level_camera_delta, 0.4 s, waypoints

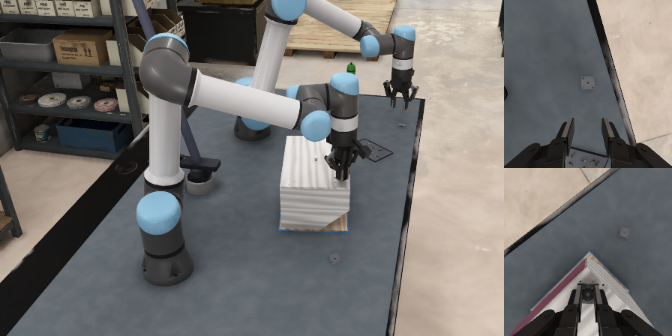R 212 938 1467, 0 100 0, -79 0 -62, 16. L 508 1025 2067, 0 100 -2, 81 -1 -59, 39. Camera 1143, -3 53 85, 100 6 0

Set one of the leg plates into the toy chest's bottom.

R500500500500500500493 L530540539503498500500
